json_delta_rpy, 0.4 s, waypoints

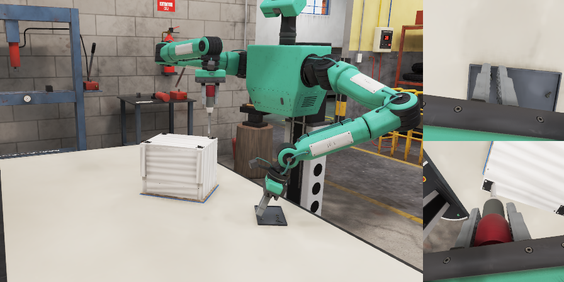R 478 8 352, 0 1 -100, 91 -42 0, 36. L 527 361 35, 28 -25 -93, -67 -74 0, 10. Base. Camera 1371 1210 559, -58 -78 -24, -80 60 2

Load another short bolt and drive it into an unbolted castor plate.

{"right": {"position": {"x": -0.4, "y": -0.6, "z": -12.3}, "rotation": {"roll": -0.7, "pitch": 0.0, "yaw": -0.5}, "grip": 0.24}, "left": {"rotation": {"roll": -0.4, "pitch": 0.2, "yaw": -0.1}}, "base": {"forward": -0.1, "left": -0.3, "turn_left": 0.0}}
